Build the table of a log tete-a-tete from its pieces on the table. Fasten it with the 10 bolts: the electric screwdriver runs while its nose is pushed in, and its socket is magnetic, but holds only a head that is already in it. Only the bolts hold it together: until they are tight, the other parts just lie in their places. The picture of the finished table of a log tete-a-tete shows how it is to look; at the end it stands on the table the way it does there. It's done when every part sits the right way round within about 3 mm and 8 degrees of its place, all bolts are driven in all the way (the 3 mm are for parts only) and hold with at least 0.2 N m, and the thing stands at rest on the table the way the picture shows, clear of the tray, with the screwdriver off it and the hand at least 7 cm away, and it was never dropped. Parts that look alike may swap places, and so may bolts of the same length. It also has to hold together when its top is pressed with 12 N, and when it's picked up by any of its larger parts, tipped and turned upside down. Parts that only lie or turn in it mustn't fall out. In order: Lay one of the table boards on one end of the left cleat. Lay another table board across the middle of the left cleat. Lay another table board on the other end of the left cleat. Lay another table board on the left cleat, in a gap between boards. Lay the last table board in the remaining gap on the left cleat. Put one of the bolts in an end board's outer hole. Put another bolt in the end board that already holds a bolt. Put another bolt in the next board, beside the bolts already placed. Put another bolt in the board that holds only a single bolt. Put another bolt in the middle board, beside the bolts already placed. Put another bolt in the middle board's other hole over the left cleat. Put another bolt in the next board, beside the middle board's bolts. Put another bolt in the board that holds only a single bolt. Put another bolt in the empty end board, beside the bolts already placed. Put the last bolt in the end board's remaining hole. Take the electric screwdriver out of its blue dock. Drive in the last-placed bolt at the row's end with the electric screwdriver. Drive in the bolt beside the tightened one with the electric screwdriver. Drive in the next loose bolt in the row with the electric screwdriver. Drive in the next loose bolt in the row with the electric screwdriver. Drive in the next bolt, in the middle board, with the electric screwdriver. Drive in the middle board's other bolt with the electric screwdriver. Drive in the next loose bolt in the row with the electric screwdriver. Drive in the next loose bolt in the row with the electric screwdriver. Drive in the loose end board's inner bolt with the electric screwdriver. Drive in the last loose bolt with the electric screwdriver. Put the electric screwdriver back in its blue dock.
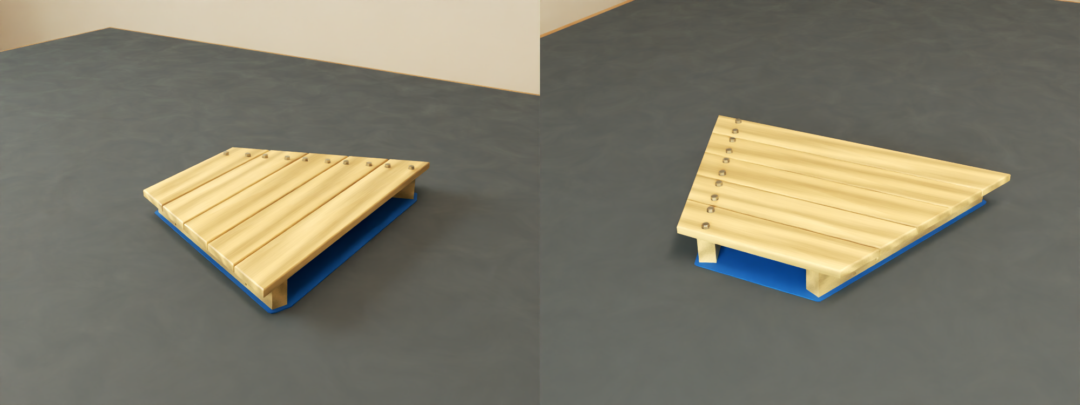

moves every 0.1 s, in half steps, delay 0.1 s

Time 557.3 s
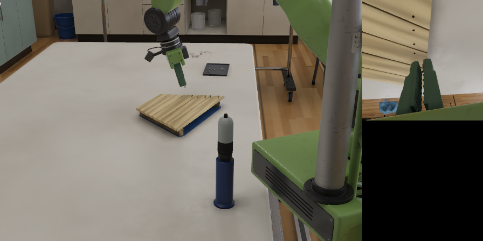C524 R497643643528596505486499599006e517482595

R500510488
hold
hold
hold
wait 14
R500508500
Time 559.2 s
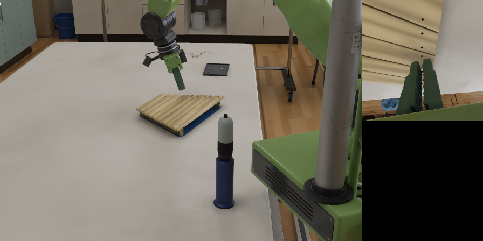C524 R496644641530595505487499599006e514484594

R500520500
R502524500
R502520500
R500512500
R496510501
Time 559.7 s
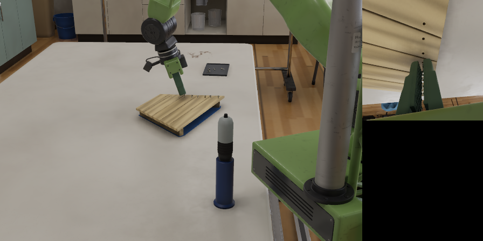C524 R497649641530595505487499599006e512487596

R498506500
R500502498
hold
R500500500
hold
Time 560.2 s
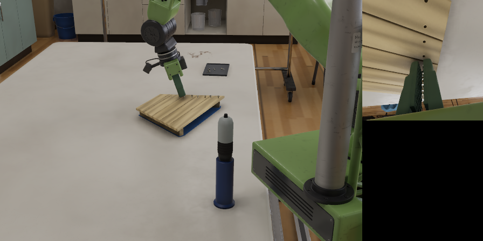C524 R496650641530595505487499599006e512487596

hold
hold
R500500502
hold
R500502500
